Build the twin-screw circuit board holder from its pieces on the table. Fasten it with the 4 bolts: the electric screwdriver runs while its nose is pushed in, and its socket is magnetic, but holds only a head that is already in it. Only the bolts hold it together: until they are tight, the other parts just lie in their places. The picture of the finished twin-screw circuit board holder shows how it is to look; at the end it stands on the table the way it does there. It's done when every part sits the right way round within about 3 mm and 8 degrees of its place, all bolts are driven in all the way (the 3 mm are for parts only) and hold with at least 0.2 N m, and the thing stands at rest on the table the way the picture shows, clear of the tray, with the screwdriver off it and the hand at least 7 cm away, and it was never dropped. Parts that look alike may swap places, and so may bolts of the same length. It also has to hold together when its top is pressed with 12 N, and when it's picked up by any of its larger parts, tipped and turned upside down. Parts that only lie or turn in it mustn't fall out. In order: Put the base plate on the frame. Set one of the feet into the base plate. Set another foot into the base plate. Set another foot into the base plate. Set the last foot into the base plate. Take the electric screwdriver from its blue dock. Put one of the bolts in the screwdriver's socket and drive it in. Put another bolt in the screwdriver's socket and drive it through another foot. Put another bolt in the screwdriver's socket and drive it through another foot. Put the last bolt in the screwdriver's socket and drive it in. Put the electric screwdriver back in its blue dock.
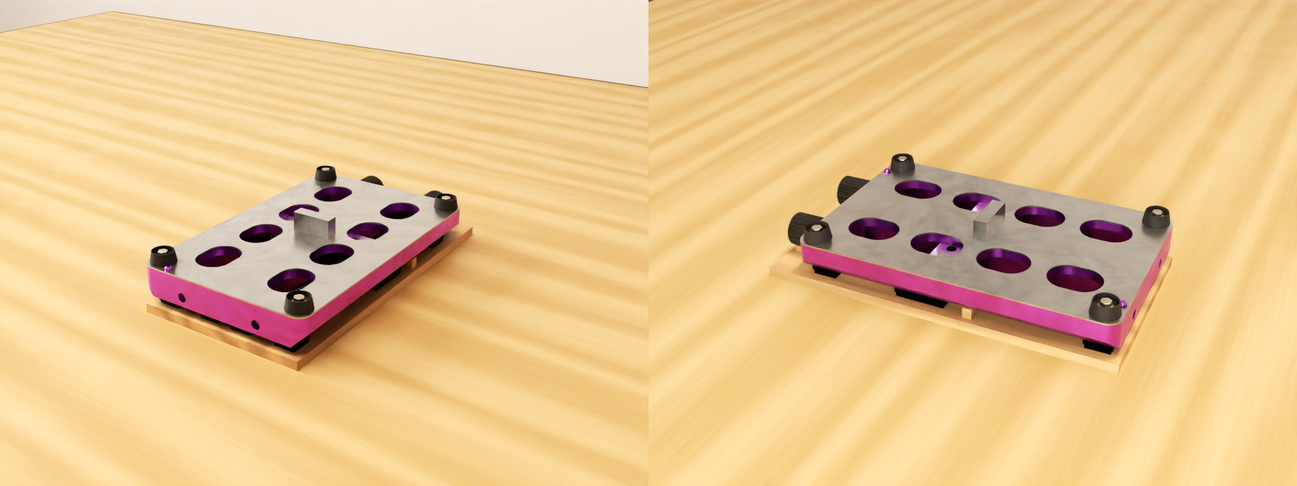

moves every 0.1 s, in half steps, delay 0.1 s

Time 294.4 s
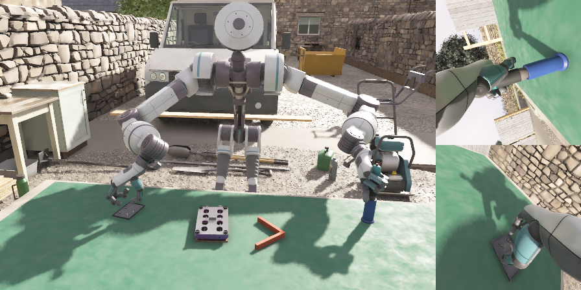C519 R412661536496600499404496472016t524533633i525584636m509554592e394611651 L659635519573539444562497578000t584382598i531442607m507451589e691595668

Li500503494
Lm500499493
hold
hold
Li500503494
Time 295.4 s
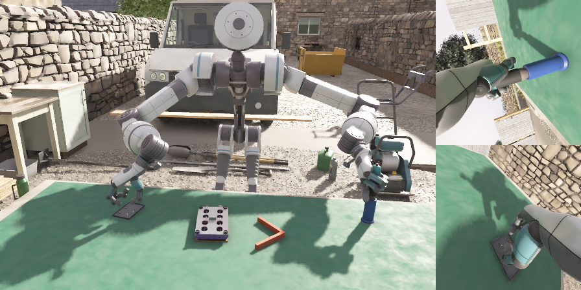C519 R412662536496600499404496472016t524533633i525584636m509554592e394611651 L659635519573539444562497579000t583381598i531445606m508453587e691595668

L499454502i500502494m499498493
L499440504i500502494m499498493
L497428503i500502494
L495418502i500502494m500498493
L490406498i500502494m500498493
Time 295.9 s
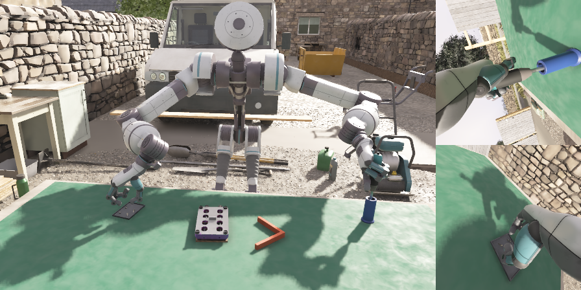C519 R412661536496600499404496472016t524533633i525584636m509554592e394610651 L658623520573538444562497578000t584381598i531447604m508454586e692590668

L472410496501500503500i500502494e501478481
L440428495501502509500i500502494m499498493
L413454493501506515500i500502494m499498493
L398468494499510519500i500502494m499498493
L396476493498512523500i500502494m500498493
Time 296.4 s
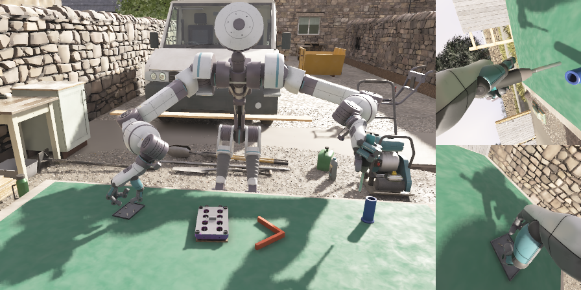C519 R412661536496600499404496472016t524533633i525584636m509554592e393611651 L645606519569542442564500577000t584381598i531449603m508455585e691588663

L395480495496514526500i500502494m500498492
L398482494496514528500i500502493
L397482496494514528500
L394484497495516526500i500502493m499497492
L394488497495516524500e468534471
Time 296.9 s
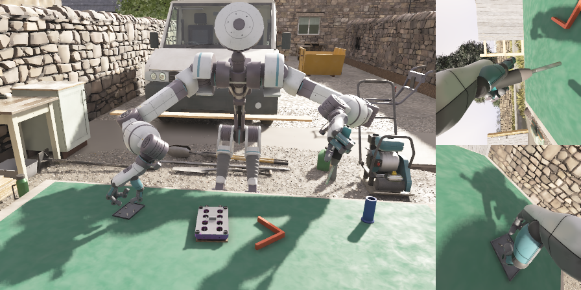C519 R412661536496600499404496472016t524533633i525584636m509554592e393611651 L619602517552553433571518568000t584381598i531451601m508456583e684598654

L397488496493516523500
L398486494493516523500i500502493m499497492
L397490496493518519500
L397486496492516516500
L396490497493516514500i500501493
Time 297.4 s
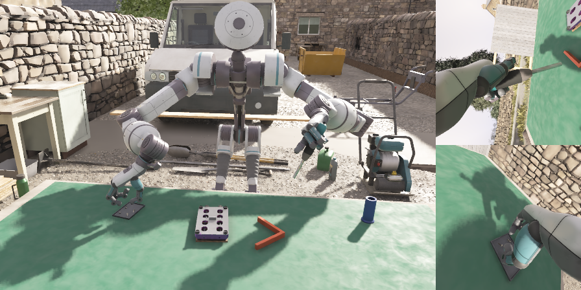C519 R412662536496600499404496472016t524533633i525584636m509554592e394610651 L592599515532556424575534557000t583381598i531453600m508458581e674608646

L395490495493516514500i500501493m499497492
L396494493492516510500
L393496494493514508500i500501493e441536459
L391496495492514505500i500501493
L391494495492514504500
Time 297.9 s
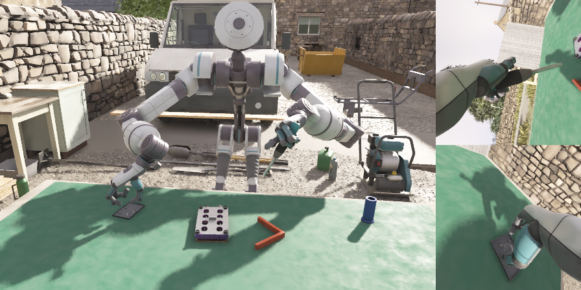C519 R412662536496600499404496472016t524533633i525584636m509554592e394610651 L565598513517553417578544545000t583381598i531454599m508458580e661619637

L393494496492514499500i500501493m499497492
L394494497493514495500
L394494499494514493500i500501493
L394494499493514491500i500501493
L394496499493514489500m499496492
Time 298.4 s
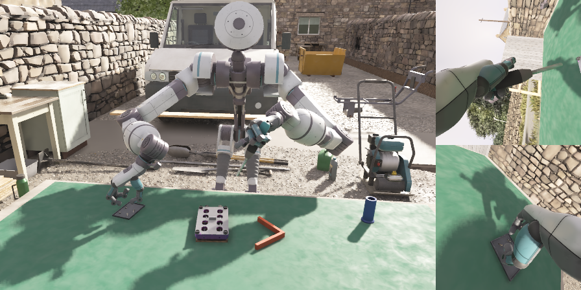C519 R412661536496600499404496472016t524533633i525584636m509554592e394610651 L538596512509547412584544532000t583381598i531455598m508459579e644625626

L394496497496514488500i500501492e441486448
L394492497496514483500
L394494497497512480500
L392496498498512478500
L391500495500512478500i500501492
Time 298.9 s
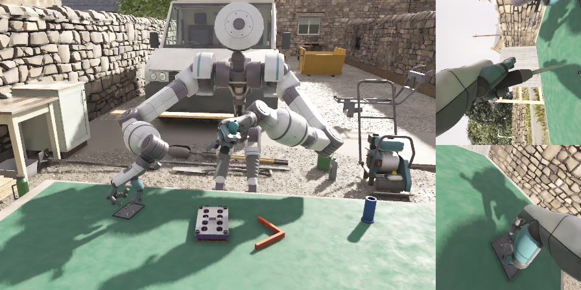C519 R412661536496600499404496472016t524533633i525584636m509554592e394611651 L511595511506541409592532521000t583381598i531456597m508459578e628623614

L391502493500514477500
L393502494502512473500
L396500497502512473500m499496493
L401500501503510475500e425448455
L412500501503508480500
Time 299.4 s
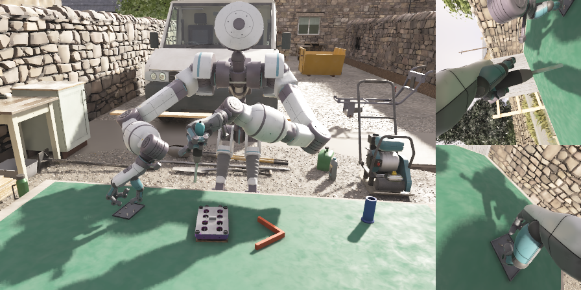C519 R412662536496600499404496472016t524533633i525584636m509554592e394611651 L484596509506538408599511511000t583381598i531457596m508459578e608614601

L430500499504506484500m499496493
L449504500504504491500
L470502501
L484500503503502499500
L493500502
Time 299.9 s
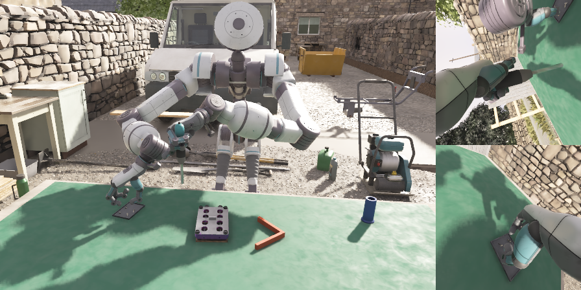C519 R412662536496600499404496472016t524533633i525584636m509554592e394610651 L470597509508538408600500508000t583381598i531457596m508460577e594607595

hold
hold
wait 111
R500500500t500501500i500498500
R501508498501504498500t500505500i501495500
R501518496501508498500t500508500i501492500
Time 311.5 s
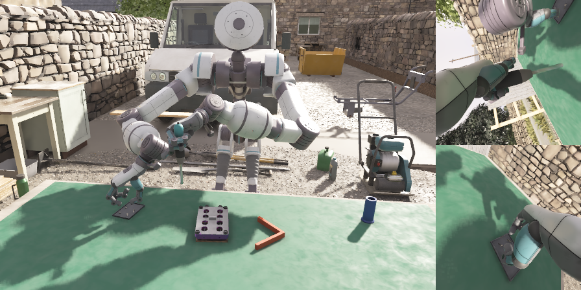C519 R412662536496600499404496472015t524533633i525583636m509554592e394610651 L469597509507538408600500508000t583381598i531457596m508460577e594607595

R501530496500514500500t500509500i501495500
R500536496500518500500i501495500
R500534496500516500500t500496499i500498499e520512486
R501526498500514500500t500501497i501492496m500500498
R501516498t501510494i502486493m500499496
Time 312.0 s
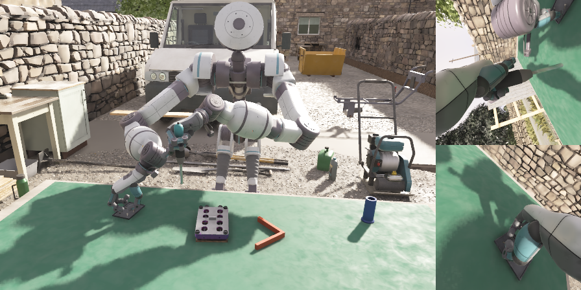C519 R411668535497600499402497482002t524543633i527575636m509554592e398614648 L469597509507538408600500508000t583381598i531457596m508460577e593607595

R500510500500504500500t502515493i503484492
R500504500500502500500t502511496i502491496m500500496
Rt499496504i498509506m500500503
Ri498509505m499502504
Rm499501505
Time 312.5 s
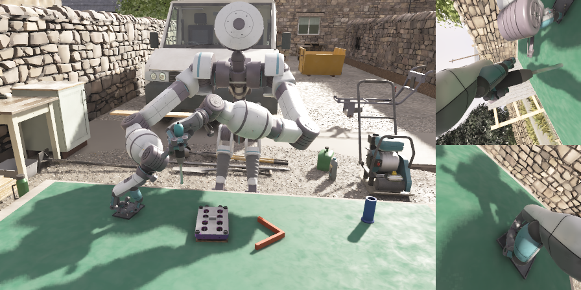C519 R412671535497600500401497487000t525548630i529565632m509553588e400615647 L469597509507538408600500508000t583381598i531457596m508460577e593607595

hold
Rt500499501m500500501
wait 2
R500502500
R500504500
R500506500
